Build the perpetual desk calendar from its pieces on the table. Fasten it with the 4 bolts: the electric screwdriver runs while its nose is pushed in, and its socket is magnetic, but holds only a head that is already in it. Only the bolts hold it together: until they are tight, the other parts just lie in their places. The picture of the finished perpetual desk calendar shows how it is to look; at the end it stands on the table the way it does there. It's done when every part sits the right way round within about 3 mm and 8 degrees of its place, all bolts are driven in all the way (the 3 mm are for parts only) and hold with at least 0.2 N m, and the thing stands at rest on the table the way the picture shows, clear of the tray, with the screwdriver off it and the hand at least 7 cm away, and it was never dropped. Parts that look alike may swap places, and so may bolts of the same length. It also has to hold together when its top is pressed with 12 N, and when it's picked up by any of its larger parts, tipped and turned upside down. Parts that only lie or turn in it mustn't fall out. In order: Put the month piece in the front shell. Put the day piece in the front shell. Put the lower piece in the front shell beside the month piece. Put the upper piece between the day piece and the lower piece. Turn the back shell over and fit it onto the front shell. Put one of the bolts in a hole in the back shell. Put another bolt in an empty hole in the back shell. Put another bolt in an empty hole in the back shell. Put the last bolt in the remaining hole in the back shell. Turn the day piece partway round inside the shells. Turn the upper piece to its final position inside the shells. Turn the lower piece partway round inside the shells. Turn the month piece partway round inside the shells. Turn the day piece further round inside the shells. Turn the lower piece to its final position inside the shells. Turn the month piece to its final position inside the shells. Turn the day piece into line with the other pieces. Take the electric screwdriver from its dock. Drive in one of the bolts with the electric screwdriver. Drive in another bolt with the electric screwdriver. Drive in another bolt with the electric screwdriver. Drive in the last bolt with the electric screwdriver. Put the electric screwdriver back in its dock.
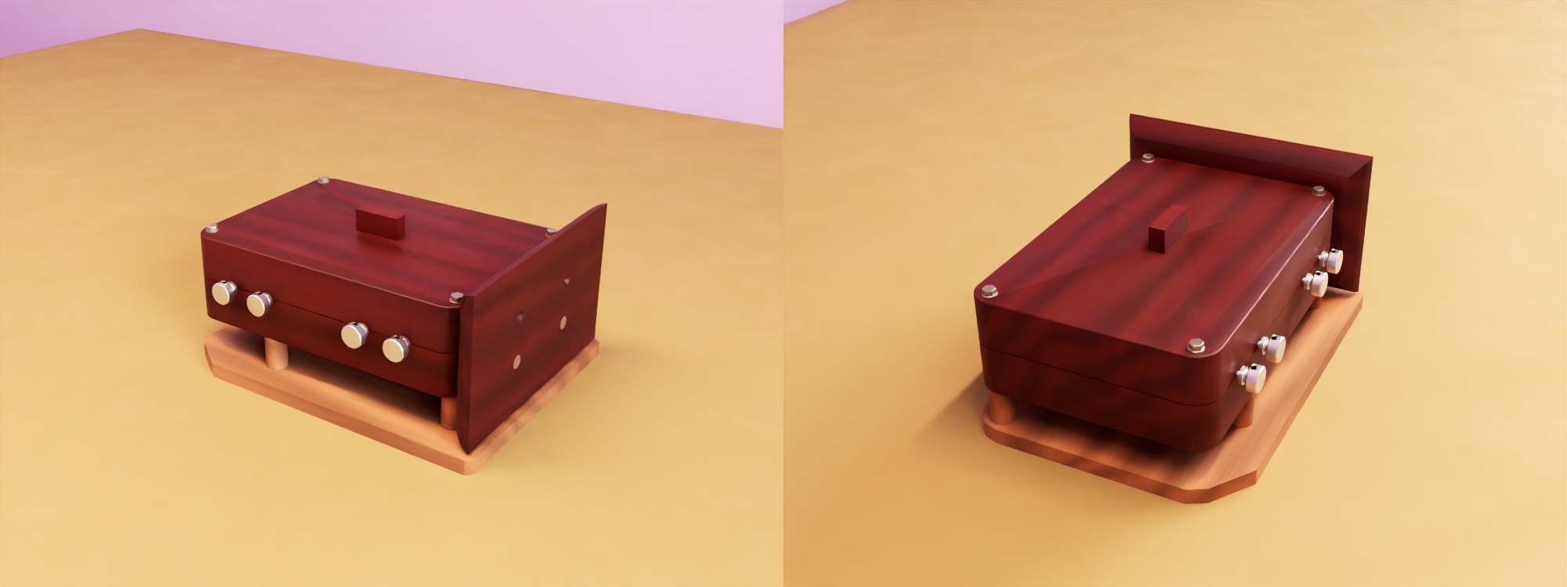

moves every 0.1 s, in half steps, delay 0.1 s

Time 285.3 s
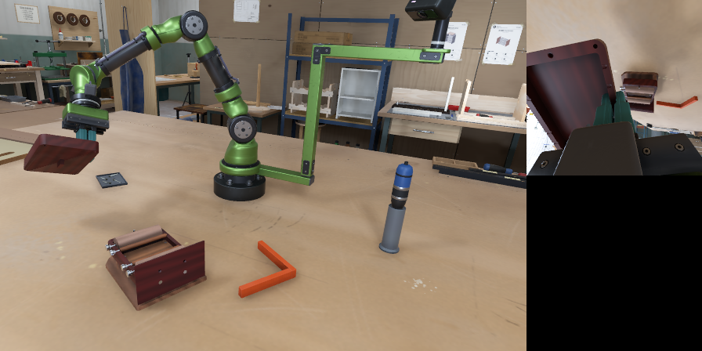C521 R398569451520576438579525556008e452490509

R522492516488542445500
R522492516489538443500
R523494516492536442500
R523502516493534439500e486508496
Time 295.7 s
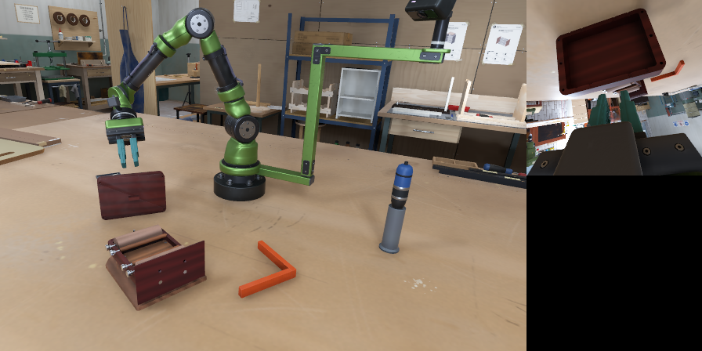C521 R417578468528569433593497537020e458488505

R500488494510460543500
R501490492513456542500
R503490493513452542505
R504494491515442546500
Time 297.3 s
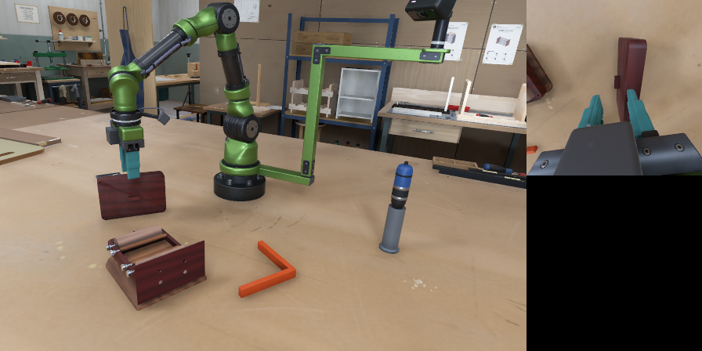C521 R420582460495599510438490578041e472485500

R505514489528448501503
R505514489529448499500
R504514491530448495503
R505514489531450494500
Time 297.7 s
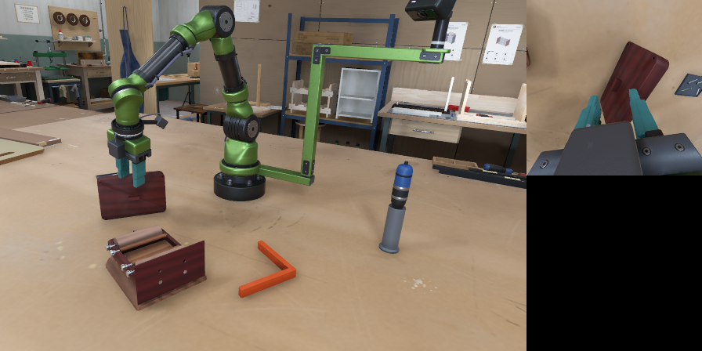C521 R421585458488595528413476544047e470487492

R507514490532450492504
R505514489533452490500
R505512489533454488503
R505512487535454484500
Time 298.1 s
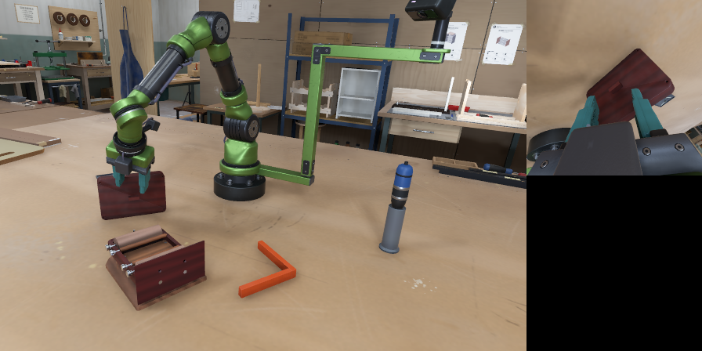C521 R422588455480587545403477503054e468491483

R505512487536456482500
R505510489533462484500
R503508493528470486500
R502506494519478491500
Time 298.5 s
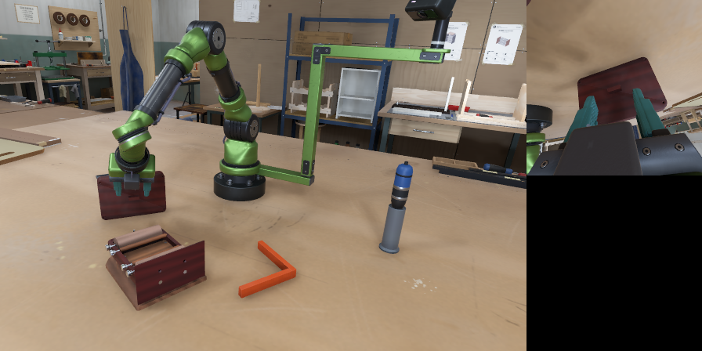C521 R423590453475577559405492469054e466497474

R502502496511488494505
R501500498506494496500
hold
hold
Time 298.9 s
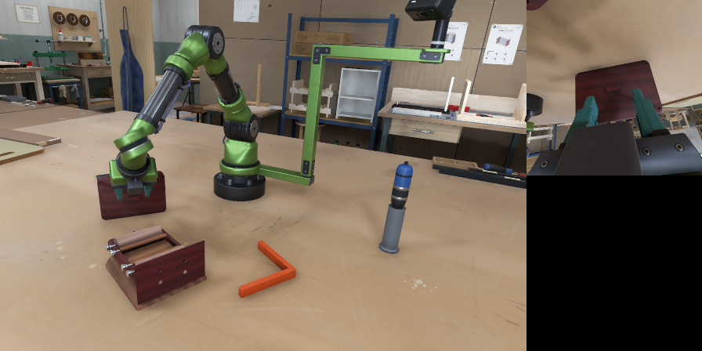C521 R424590452473573563408500460054e466500470

R500500500500500500505
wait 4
R500500500500500500503
hold
hold
hold
R500500500500500500494
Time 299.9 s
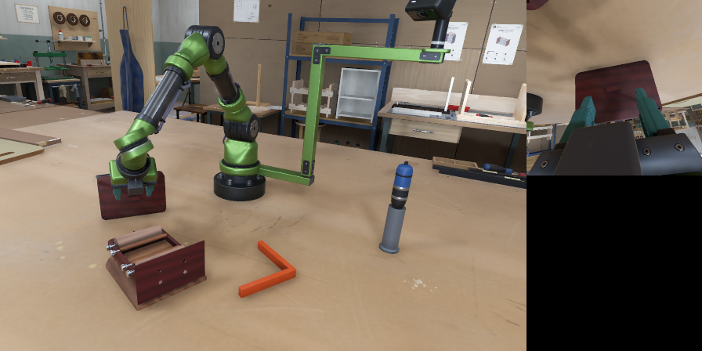C521 R424590452473573563408500460062e466500470

hold
hold
R500500500500500500505
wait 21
R500500500500500500503
R499504502
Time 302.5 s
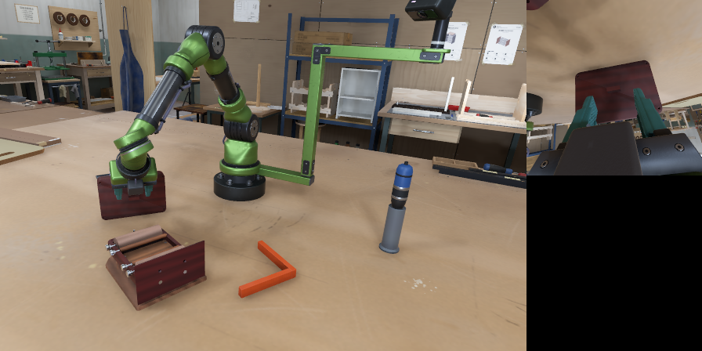C521 R424590452473573563408500460056e466500470

R497510507500500500490
R495520517
R493528527500500500481
R490532533
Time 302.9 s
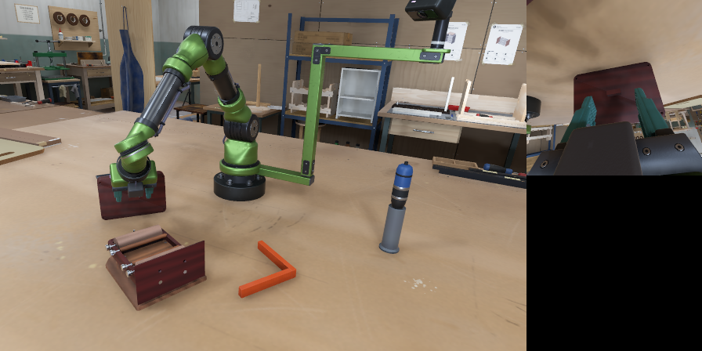C521 R423593455473573563408500460055e465500470

R490534535500500500490
R491528527
R495520517
R495512511
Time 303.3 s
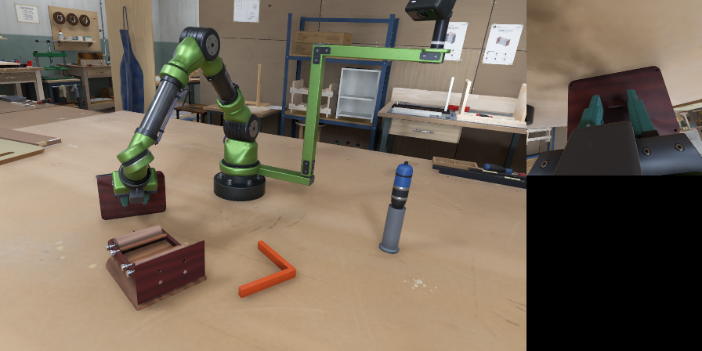C521 R421600461473573563408500460038e463501470

R497506507
R498502504
hold
R500500500500500500476
hold
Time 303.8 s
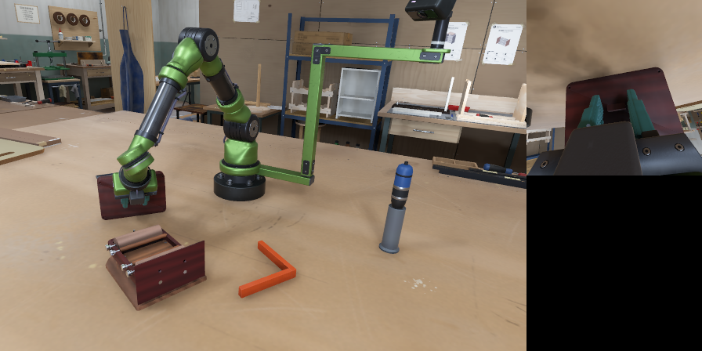C521 R420601462473573563408500460038e462501470

hold
hold
hold
R500500500
hold
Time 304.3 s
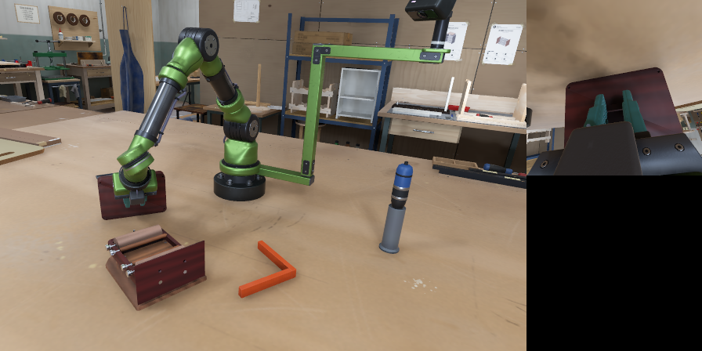C521 R420601462473573563408500460026e462501470

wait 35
R500498500
R500492500
R500482500
R501468498
R502452494497502503500
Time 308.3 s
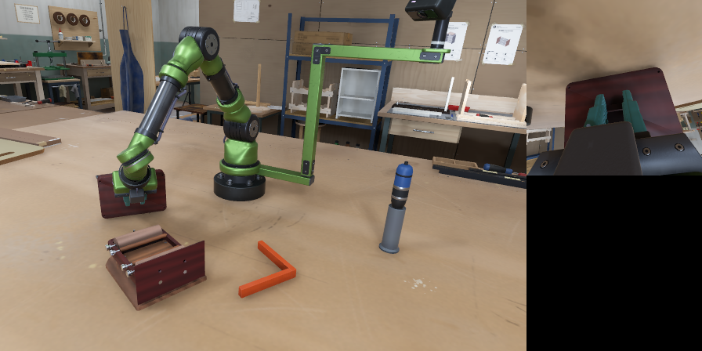C521 R420599462473573563408500460026e463500471

R505440489490506509500
R509434480481510514500
R514434467473514519500
R518440458465516522500
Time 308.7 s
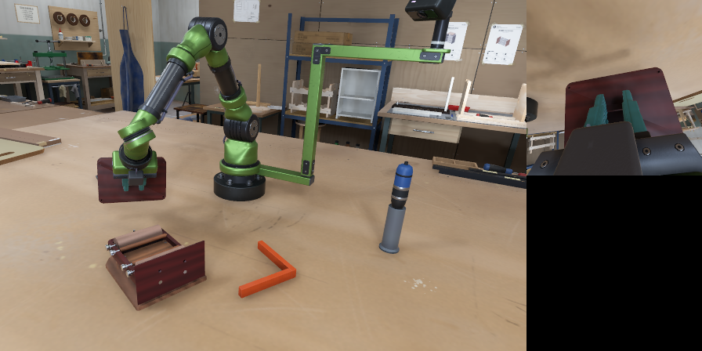C521 R421587460471576558407491464026e468494478

R518450453460518522500
R519458449457520521500
R520460448457522521500
R520458448455522518500
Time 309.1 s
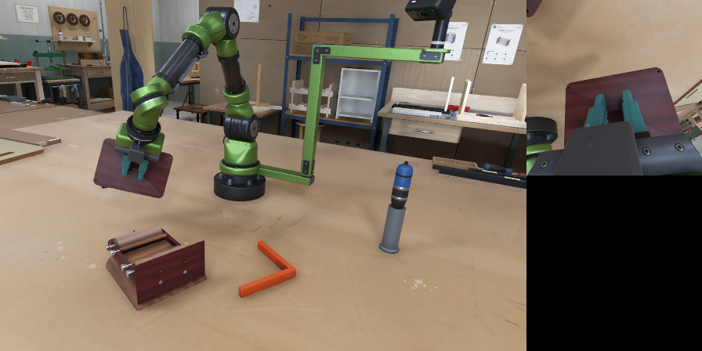C521 R425576450464585538407468484026e475488488

R520460448454522517500
R519466449454522515500
R517476451455522514500
R517486449454522511500
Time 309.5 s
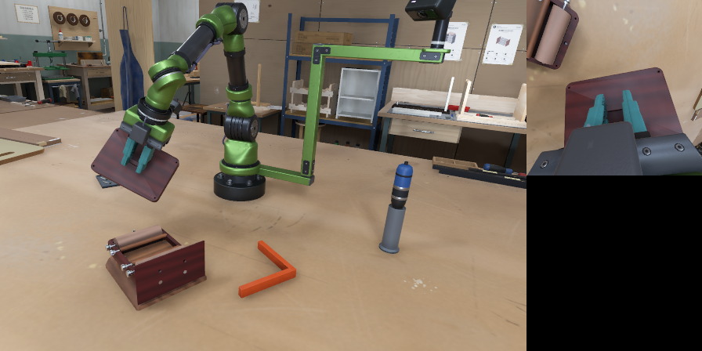C521 R430568438457589514411455513026e480484496

R517500449453522508500
R518510451452522506500
R517514451452522506500
R517514449453522504500
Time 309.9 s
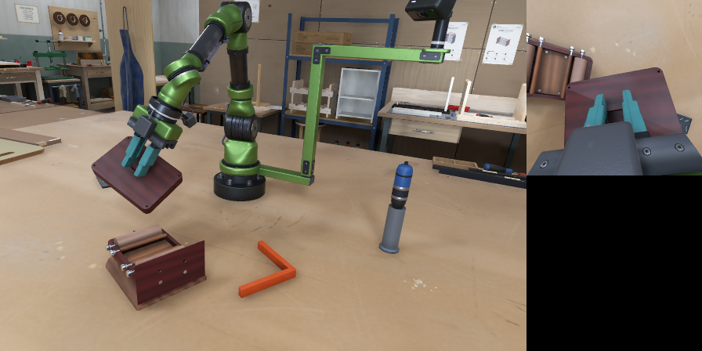C521 R434567427452587490419460542026e482483500

R519514449452522501500
R521518450452520501500
R522526453455518498500
R521532455458516497500
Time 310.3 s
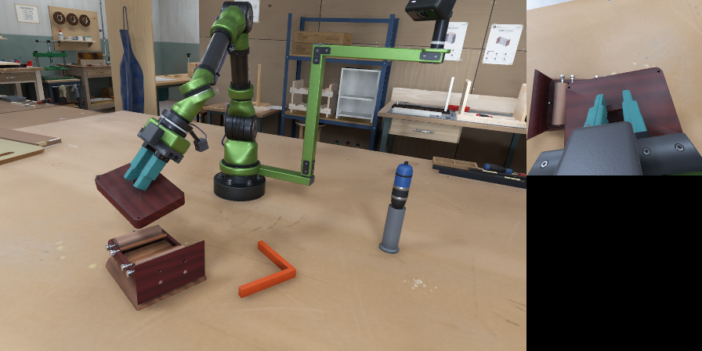C521 R438571416447578468428478566026e483484498

R521540461467512497500
R520546469476508496500
R513542479486504498500
R509534489494502500500e493512471
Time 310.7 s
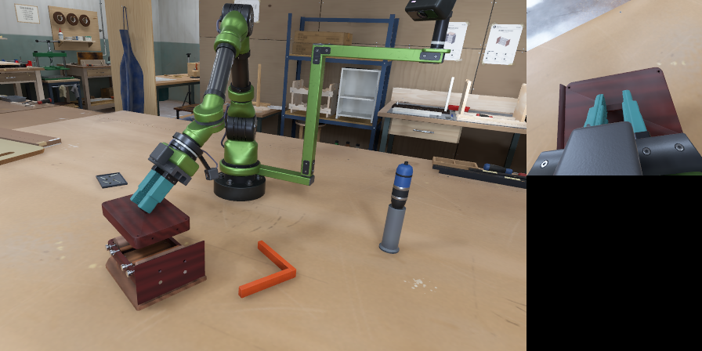C521 R443580407445570454434498575026e484486490

R504522495
R501514498
hold
hold
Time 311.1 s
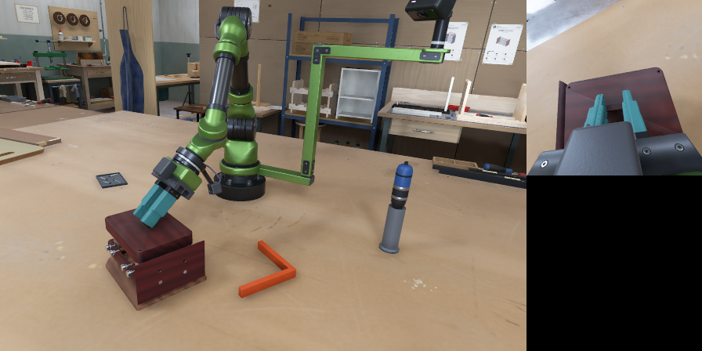C521 R444585406445569453434500575026e483488485

hold
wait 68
R502502501498500499500
R502506501
R501508498
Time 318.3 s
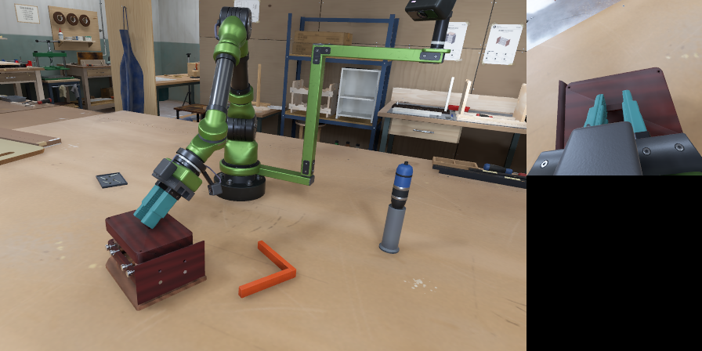C521 R444585405445569452434500576026e483488485

R501508498
R502508496
R502508496
R501508498
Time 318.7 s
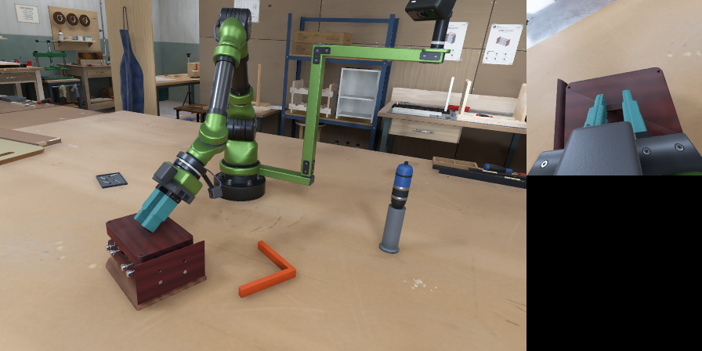C521 R444587405445569452434501576026e483489483

R501508498
R501508498
R501506498
R501504498
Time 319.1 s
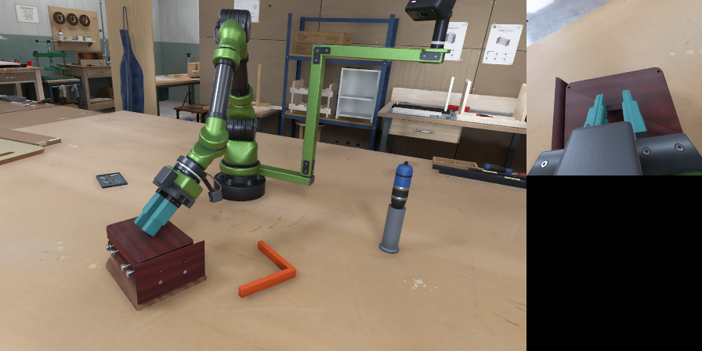C521 R444589405445569452435501576026e483490481

hold
R500504500
R500506500
R502508501
